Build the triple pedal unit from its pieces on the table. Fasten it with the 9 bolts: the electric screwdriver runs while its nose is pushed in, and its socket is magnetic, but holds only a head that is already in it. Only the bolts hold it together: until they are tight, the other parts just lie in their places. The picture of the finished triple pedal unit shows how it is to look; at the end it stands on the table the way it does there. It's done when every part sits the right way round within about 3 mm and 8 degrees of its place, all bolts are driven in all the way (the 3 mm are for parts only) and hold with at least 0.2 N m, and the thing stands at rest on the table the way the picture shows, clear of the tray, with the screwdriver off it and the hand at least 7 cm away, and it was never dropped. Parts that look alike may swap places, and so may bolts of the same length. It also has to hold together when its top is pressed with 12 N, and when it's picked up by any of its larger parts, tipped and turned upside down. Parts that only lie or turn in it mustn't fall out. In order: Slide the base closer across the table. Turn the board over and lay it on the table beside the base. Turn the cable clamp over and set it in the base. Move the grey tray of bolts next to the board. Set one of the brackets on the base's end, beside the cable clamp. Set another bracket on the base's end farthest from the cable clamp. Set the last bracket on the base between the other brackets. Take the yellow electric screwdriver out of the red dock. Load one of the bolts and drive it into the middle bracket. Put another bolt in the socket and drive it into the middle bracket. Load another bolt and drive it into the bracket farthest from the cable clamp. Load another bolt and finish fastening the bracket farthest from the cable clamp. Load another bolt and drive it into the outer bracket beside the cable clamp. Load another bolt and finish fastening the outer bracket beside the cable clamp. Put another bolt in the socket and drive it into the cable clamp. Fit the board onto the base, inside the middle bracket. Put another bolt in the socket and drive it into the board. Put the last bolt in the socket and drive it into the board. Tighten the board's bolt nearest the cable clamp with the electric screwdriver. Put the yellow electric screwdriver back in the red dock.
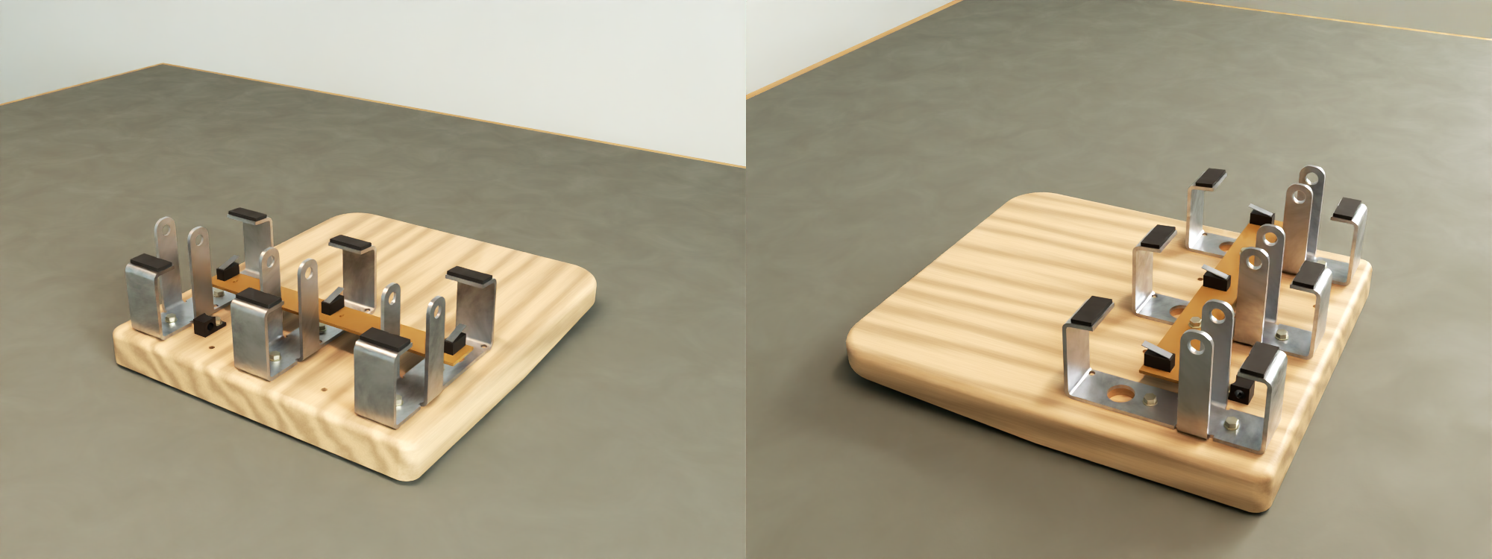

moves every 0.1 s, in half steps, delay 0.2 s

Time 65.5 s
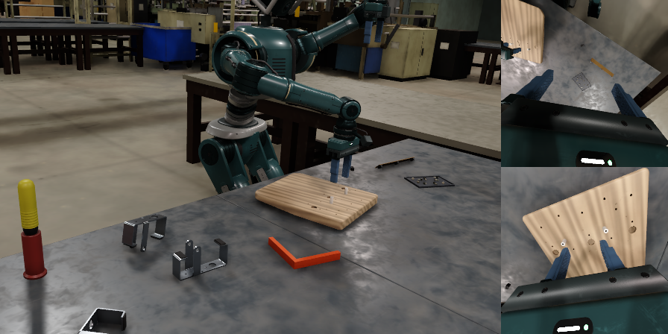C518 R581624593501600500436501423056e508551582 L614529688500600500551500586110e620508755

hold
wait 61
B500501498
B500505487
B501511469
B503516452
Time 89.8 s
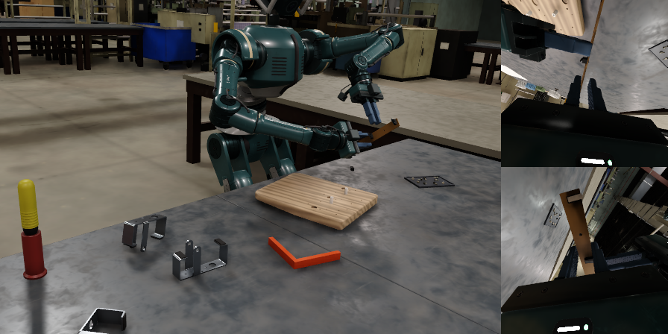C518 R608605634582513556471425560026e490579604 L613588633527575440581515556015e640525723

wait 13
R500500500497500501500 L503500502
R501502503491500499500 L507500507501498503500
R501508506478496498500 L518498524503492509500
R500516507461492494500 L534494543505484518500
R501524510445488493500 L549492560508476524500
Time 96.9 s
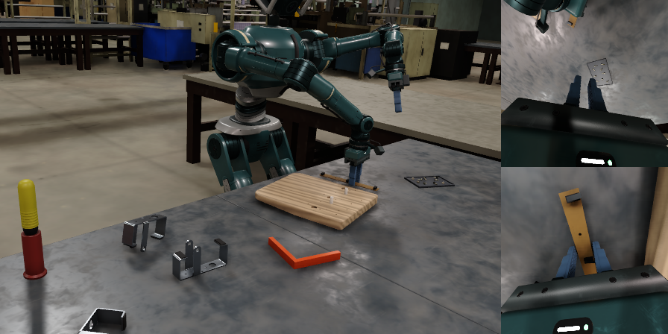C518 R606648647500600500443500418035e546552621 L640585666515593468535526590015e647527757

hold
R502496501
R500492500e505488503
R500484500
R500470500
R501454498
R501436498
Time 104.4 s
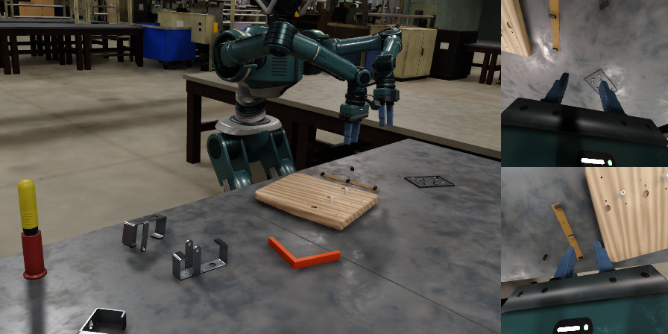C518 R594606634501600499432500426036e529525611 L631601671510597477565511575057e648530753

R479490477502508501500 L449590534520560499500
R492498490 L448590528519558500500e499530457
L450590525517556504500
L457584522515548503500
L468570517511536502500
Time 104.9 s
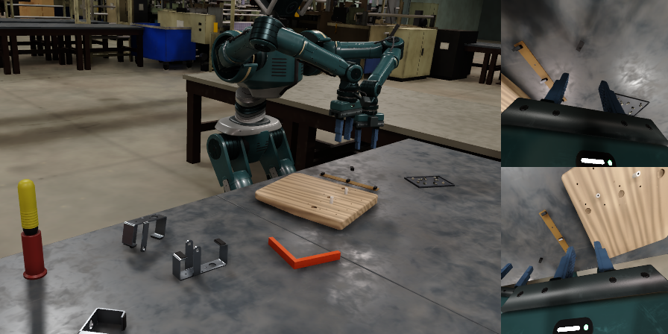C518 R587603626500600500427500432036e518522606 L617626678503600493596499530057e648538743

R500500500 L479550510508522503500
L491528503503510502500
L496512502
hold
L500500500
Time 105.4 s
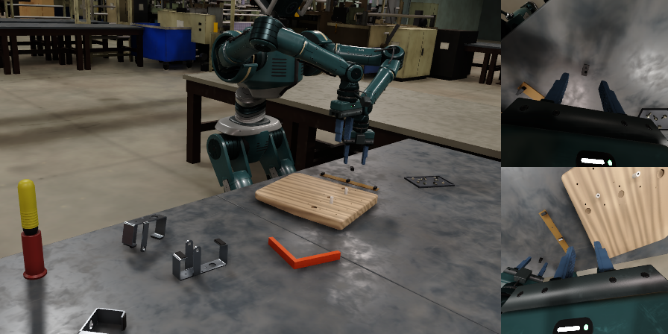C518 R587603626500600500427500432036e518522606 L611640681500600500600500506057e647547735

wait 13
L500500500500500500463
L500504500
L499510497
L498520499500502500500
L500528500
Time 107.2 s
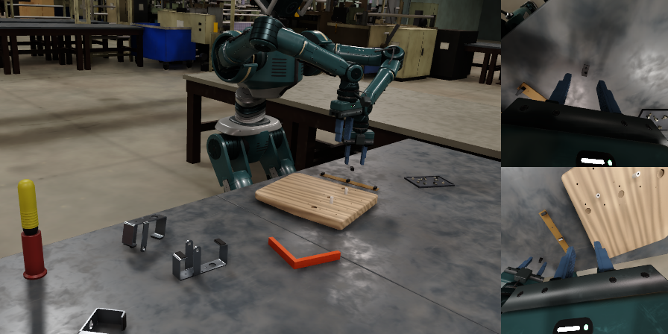C518 R587603626500600500427500432036e518522606 L611641681500600500600500506044e647547735

L499526502
L498520499
L498512499
L500506500
hold
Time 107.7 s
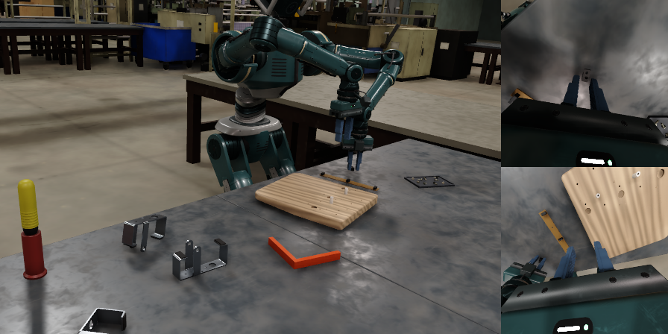C518 R587603626500600500427500432036e518522606 L611646681500600500600500505020e646551733

hold
L500500500500500500480
hold
hold
hold
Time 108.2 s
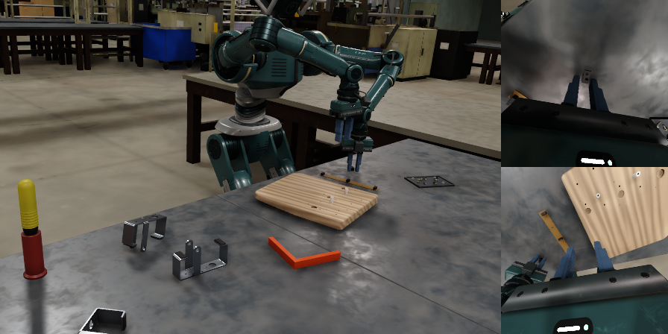C518 R587603626500600500427500432036e518522606 L611647681500600500600500505015e646551733

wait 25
R500500500500500500484
R500498500501502498500 L500496500
R498498499503506495500 L500492500
R497494498511514490500 L498480496499496502500
R493488496520526484500 L494466491497490505500
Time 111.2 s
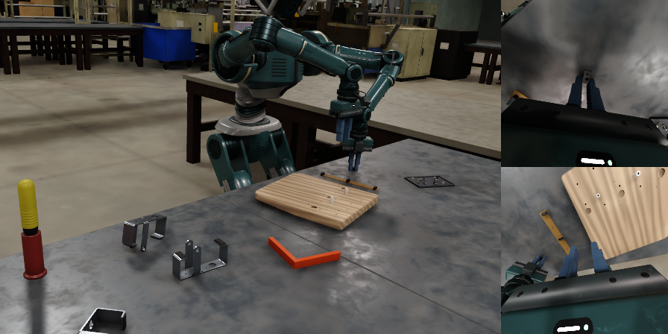C518 R587603626501600501426501433021e517522606 L611647681500600500600500505010e646551733

R492482495531536477500 L490454479490476512500e506478520
R489476495538542475500 L483448468484462521500
R489472495544546476500 L475446458482452531500
R489470495548546477500 L471448453482444539500
R488472492552544479500 L472446448483440541500
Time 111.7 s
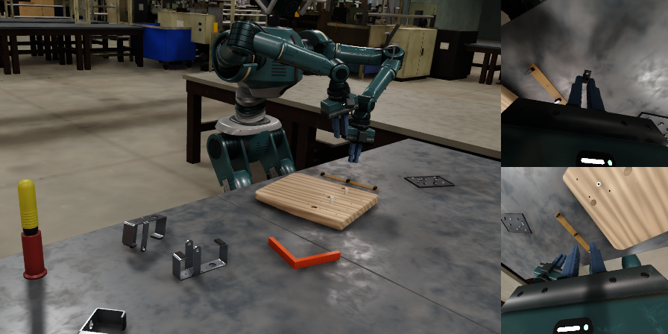C518 R585599625519596519414526456020e502526601 L608637677492599492597510522010e648547737

R485470493554542483500 L471444445485440545500
R485468493556538486500 L471446445490444548500
R487466491558534488500 L471446445492446552500
R485466490561532490500 L470444447496448554500e501514513
R483466489565528492500e450536508 L470442447498452558500
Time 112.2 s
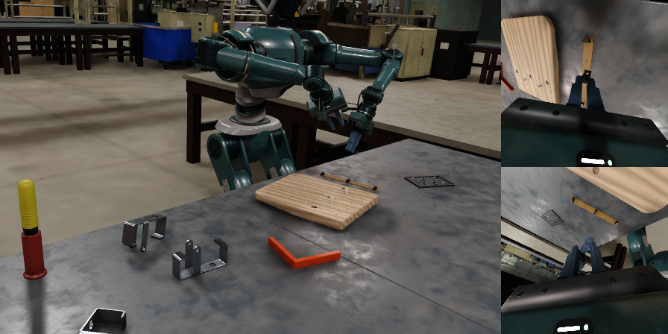C518 R580590622551570550415549518020e480538598 L600621662463586465556551565010e649550746

R482464491566524493500 L473438447500454559500
R484464492568520494500 L473438449503458562500
R484468492567516496500 L472440451505462565500
R485464490566512497500 L473438449507466566500
R492470497556506498500 L475438450510470569500
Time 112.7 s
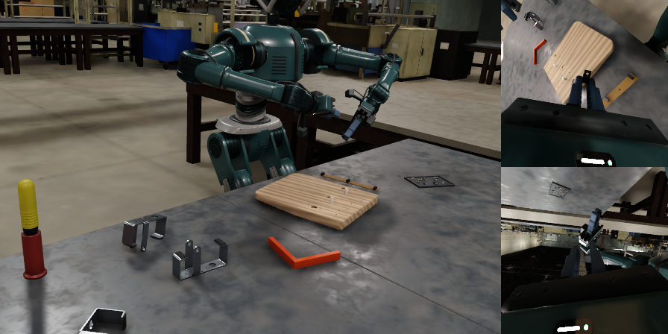C518 R576581620568530567427529562020e467548600 L592605648442559444491563577010e649555747

R503476507544504498500 L475436450511474571500
R515484517527502499500 L477436452511480571500
R523492524513500499500 L475436453512484570500
R519498522 L479444458513488565500
R513500513502500501500 L484454466511492557500
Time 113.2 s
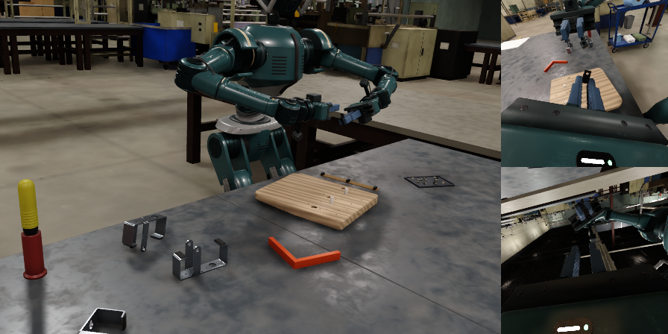C518 R576575621572501569431502572020e465553601 L585588635430523433440531574010e646568744

L489470476507496540500
R502500501 L494484487503498521500
L496492495502500508500
L498498499501500503500
hold
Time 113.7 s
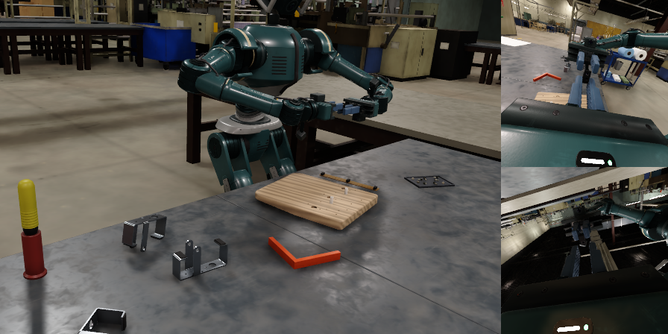C518 R579575624572501569431501572020e467554600 L582580628429501430430500571010e641578739

hold
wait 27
R502500501
R505500503
R508498505501498498500
R514498511503498499500
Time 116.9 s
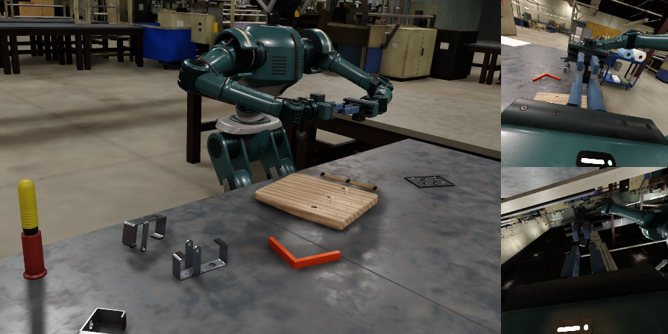C518 R579575624572501569431501572020e467554600 L582580628429500430430499571010e640579738

R520500517
R520500517
R513500513
R507500507
hold
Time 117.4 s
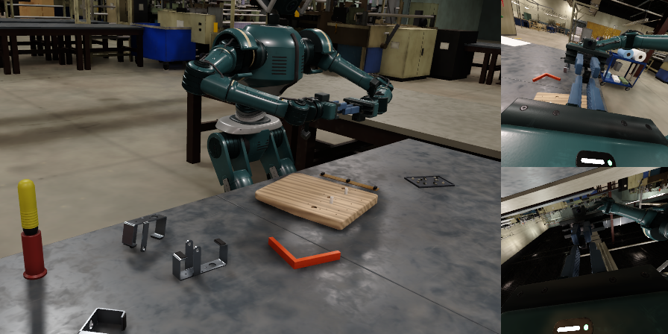C518 R583575627571500570430500571020e471555599 L582580628429500430430499571010e640579738

R502500501
R500500500500500500480
R500500500
hold
hold
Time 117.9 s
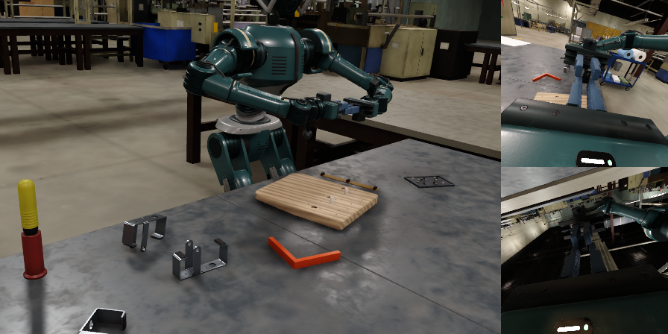C518 R584575628571500570430500571014e472555599 L582580628429500430430499571010e640579738

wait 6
L500500500500500500514
L500500500500500500508
hold
hold
hold
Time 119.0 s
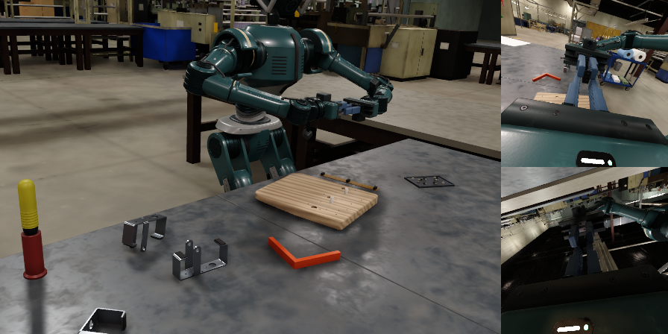C518 R584575628571500570430500571010e472555599 L582580628429500430430499571018e640579738

hold
L502500501
L506500506
L513500513
L521500523
L523500524
L519500519
L510500511
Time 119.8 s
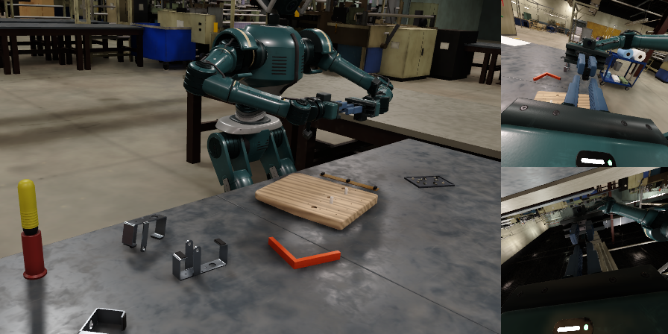C518 R584575628571500570430500571010e472555599 L584580631429501430430499571018e641579742

hold
hold
hold
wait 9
R499502497497500501500 L503500502501500498500
R500508493491500499500 L510500507503500495500
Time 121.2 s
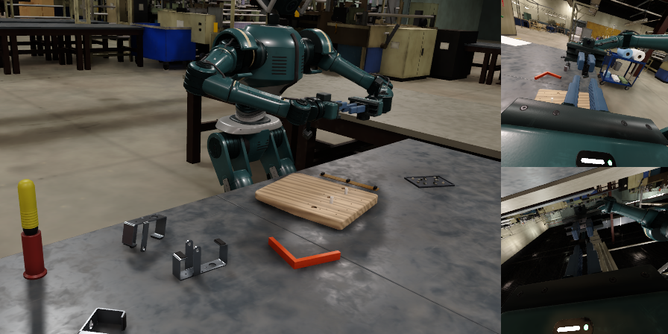C518 R584575628571500570430500571010e472555599 L587580633429500430430499571018e642578745

R500520481477498499500 L526500519507500485500
R501536469461496498500 L544502538512502474500
R498550456446494499500 L562504552516502465500
R496562447435490498500 L572506561519504460500
R495564442427484498500 L574504559521504461500
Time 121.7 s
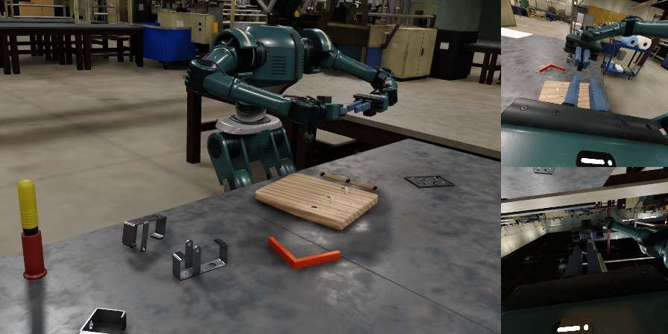C518 R584581623570514570429517568010e473554599 L594580639429515431431504572018e645571749

R495566437427478498500 L563502550517504466500e509434537
R494566436430474502500e533476493 L543502533512502477500
R491568437431470503500 L522502517508502488500
R491566437433466504500 L508502505503502495500
R491568437435462508500
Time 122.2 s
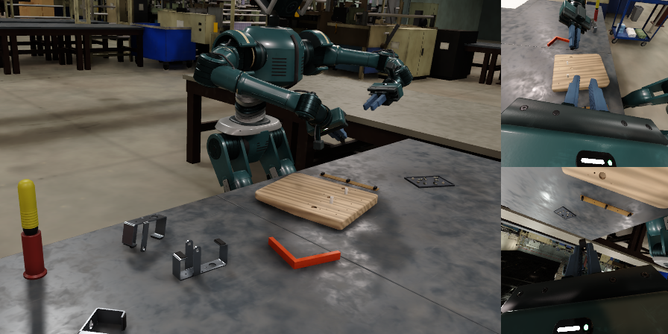C518 R582597606558556559420551530010e479549597 L610580652436544437435513575018e649553761

R492564435439458510500
R490562434442456512500
R489562433444452516500
R487560435448450518500
R487560435451448521500
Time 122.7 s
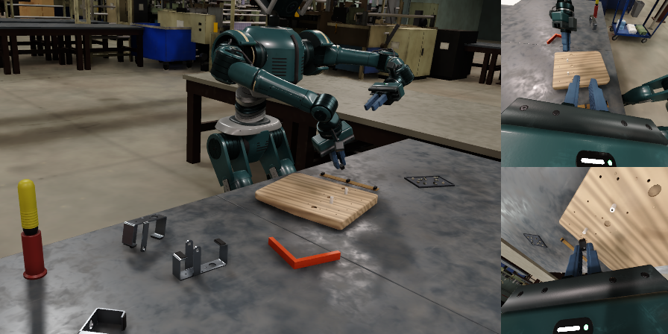C518 R580614589533588534416544467010e492546597 L610581652437545438435513575018e649552761

R488560437456448524500e567502510
R491556447464456522500
R494550461474466519500
R496546476484478514500
R500536488491490506500
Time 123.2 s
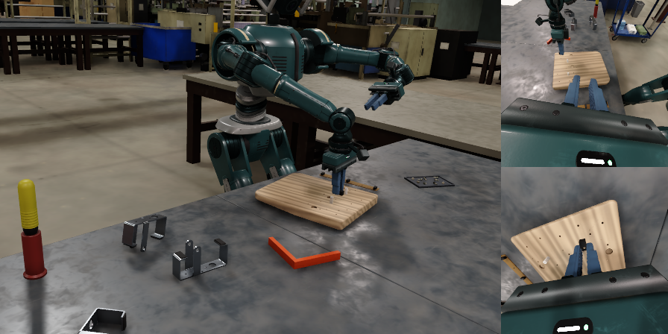C518 R577628575507600507435510425010e508546599 L610580652436545438435513575018e649551761

R499526497
R498514499500500500500
hold
hold
R501500503
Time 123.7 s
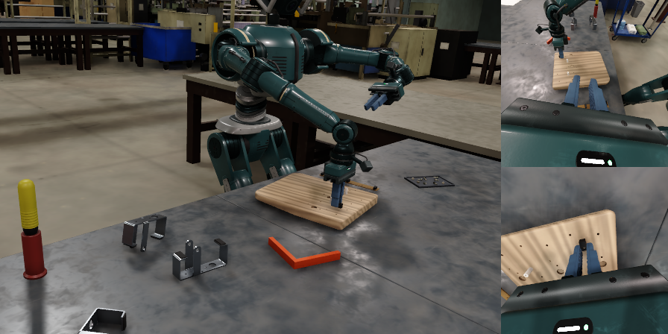C518 R577637571500600500443500418010e514551601 L610581652436545438436513575018e649551761

hold
R500500500
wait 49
R500502500
R500504500
R500506500
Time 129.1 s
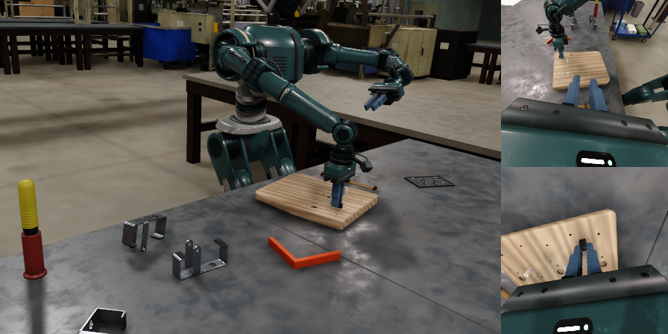C518 R577637571500600500443500418010e514551601 L610581652436545438436513575018e649551761

R502508501
R502510501
R500508500
R500506500
R500504500
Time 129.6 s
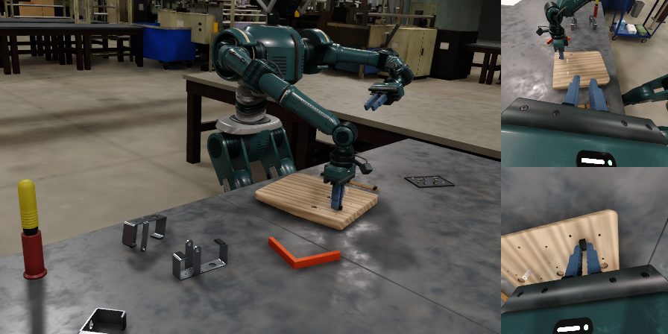C518 R577639571500600500443500418010e515552601 L610581652436545438436513575018e649551761

hold
hold
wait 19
R500502500500500500515
R500502500500500500509
hold
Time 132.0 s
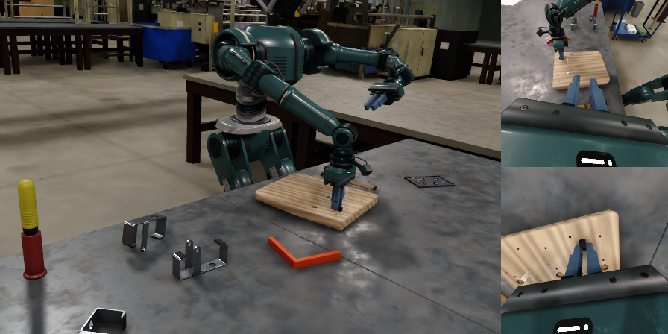C518 R577640571500600500443500418010e515552601 L610581652436545438436513575018e649551761

hold
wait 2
R500496500
R500486500
R498472499
R499446497
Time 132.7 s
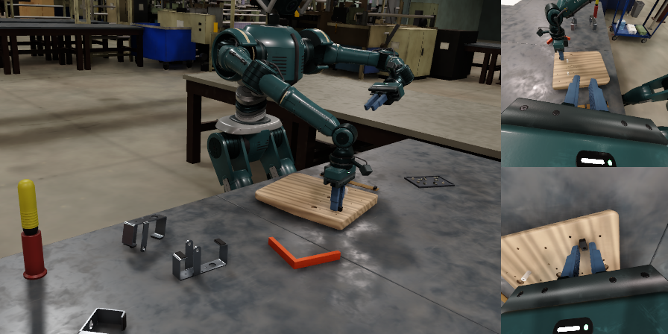C518 R577639571500600500443500418019e515552601 L610581652436545438436513575018e649551761

R501424498
R500410500
R497410501
R498430499
R500458500
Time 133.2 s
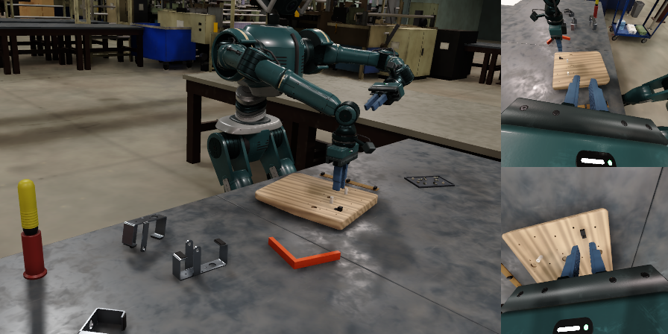C518 R577621571500600499443500418019e511544600 L610581652436545438436513575018e649551761

R499482502 L500500500
hold
hold
hold
hold
hold
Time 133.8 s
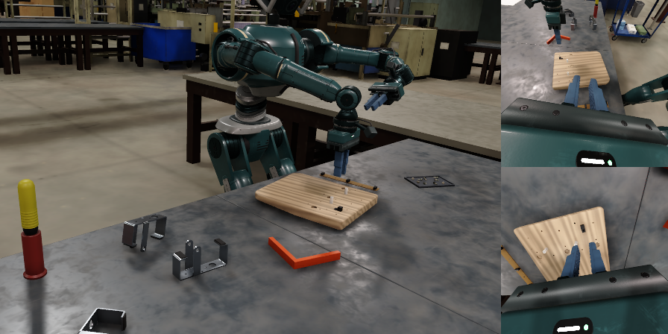C518 R576613571500600500443500418019e508538599 L610581652436545438436513575018e649551761

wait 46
L502502501501500498540
L506506502502500497540
L518516502504502493540
L536532504508504484540
L554546504514504475540
L571558505518506469540
L579566506520508465540
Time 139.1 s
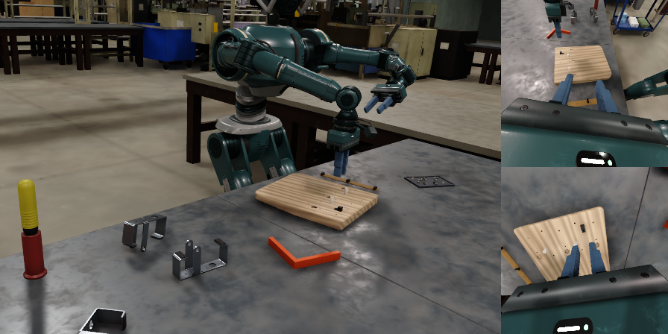C518 R576613571500600500443500418019e508538599 L614584653439551440437515577047e649551760

L583572508523508465540
L585576512524508463536
L585574512524510463500
L586572515526510464500
L586572515524510466500
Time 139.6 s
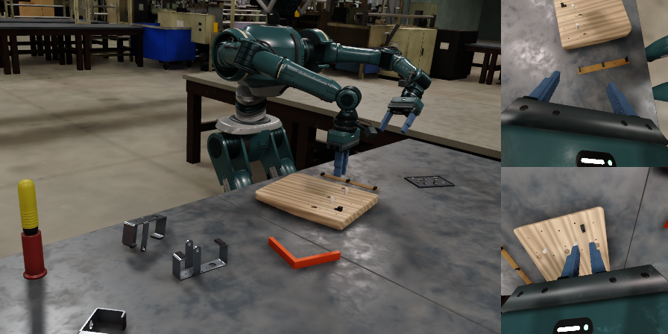C518 R576613571500600500443500418019e508538599 L635602655455578456448517584092e649549752

L586572515524512466500
L586570515526512467500
L584568514526512467500
L578570515525512469500
L570566514523510472500
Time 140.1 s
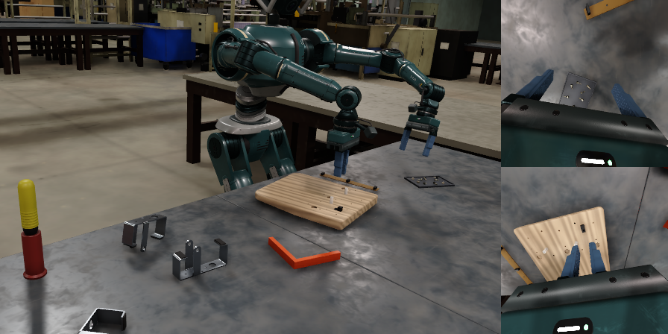C518 R576613571500600500443500418019e508538599 L658621659479596481462511592110e648550738

L553556510516506479500
L534542506510504488500
L518526502504502493500
L506512499
L503504499
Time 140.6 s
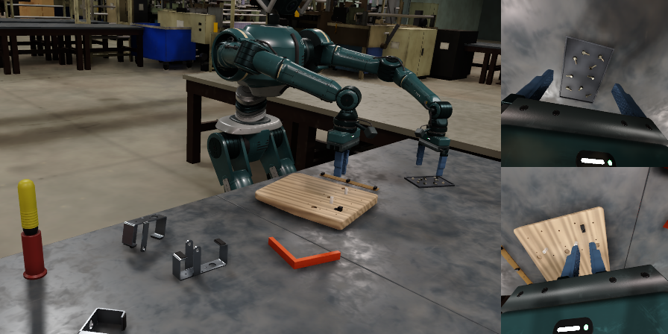C518 R576613571500600500443500418019e508538599 L674636662499600499471500596110e643556725

hold
hold
hold
hold
hold
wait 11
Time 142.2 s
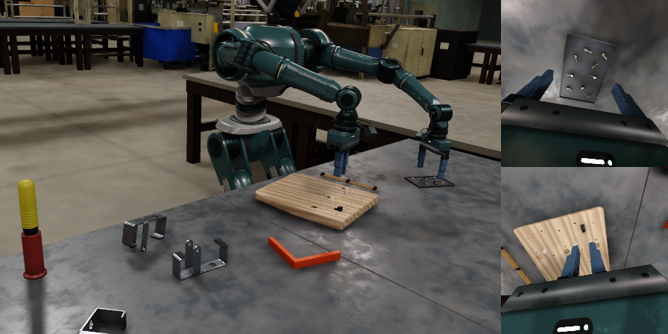C518 R576613571500600500443500418019e508538599 L675638662500600499471501596110e642557724

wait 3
L500504500
L503510499
L504522500500502500500
L504534500
L502536501
L500528500
L500518500
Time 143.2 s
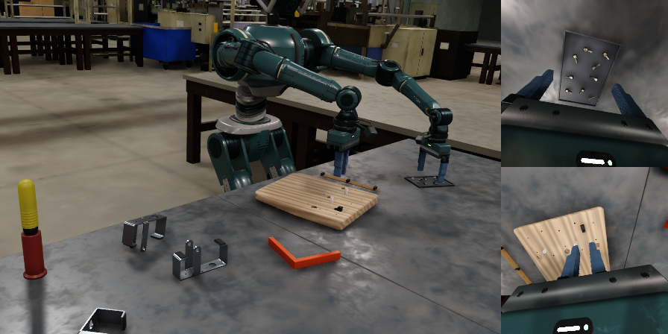C518 R576613571500600500443500418019e508538599 L676643662500600500472500596110e641560722

L501510498
L500506500
L500502500
hold
L500500500500500500460
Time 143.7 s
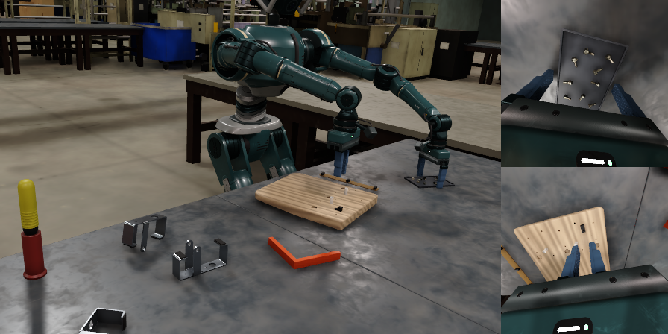C518 R576613571500600500443500418019e508538599 L676647662500600499472501596110e640564721

L500500500500500500460
L500500500500500500460
hold
hold
L500500500500500500460
L500500500500500500490
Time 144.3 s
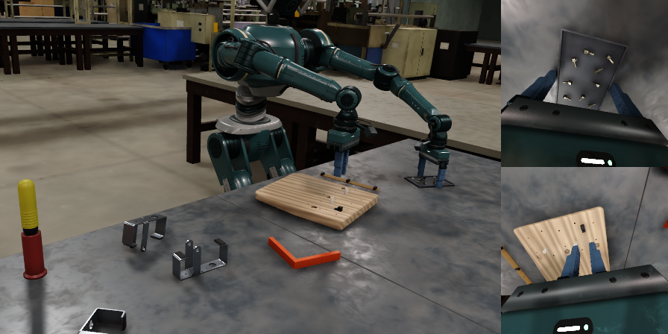C518 R576613571500600500443500418019e508538599 L676647662500600499472501596097e640564721

L500500500500500500490
L500500500500500500490
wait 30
L500496500
L499490502
L492480505
L481466507e520462525
L457456515
L432462528
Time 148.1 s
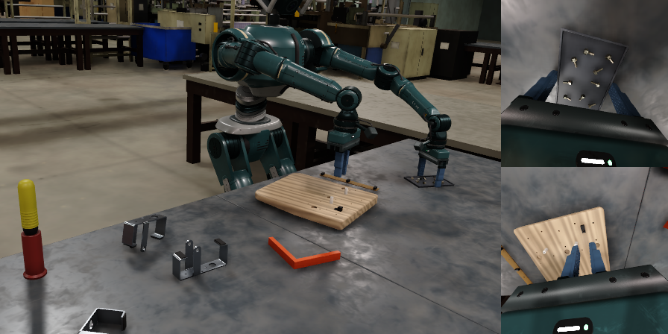C518 R577614571500600500443500418019e508539599 L676647663500600500472500596096e641562722

L416476538
L406486542
L401488543
L400488540
L400488540
